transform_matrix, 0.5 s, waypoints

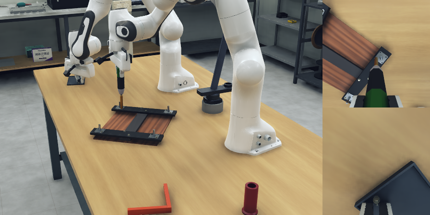R 495 -627 19, 1 0 -100, 55 -83 0, 8. L 406 -125 201, 3 0 -100, 0 -100 0, 30. Camera 908 1616 789, -34 -86 -39, -93 38 -1
right matrix: 0.834 0.551 0.006 0.495 0.551 -0.834 -0.001 -0.627 0.005 0.004 -1.000 0.019; gripper: 0.008
left matrix: 1.000 0.003 0.031 0.406 0.002 -1.000 0.004 -0.125 0.031 -0.004 -0.999 0.201; gripper: 0.030

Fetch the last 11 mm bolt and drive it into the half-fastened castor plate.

right matrix: 0.840 0.543 0.006 0.495 0.543 -0.840 -0.002 -0.627 0.004 0.005 -1.000 0.015; gripper: 0.009
left matrix: 0.999 0.002 0.034 0.406 0.002 -1.000 0.001 -0.125 0.034 0.000 -0.999 0.195; gripper: 0.000
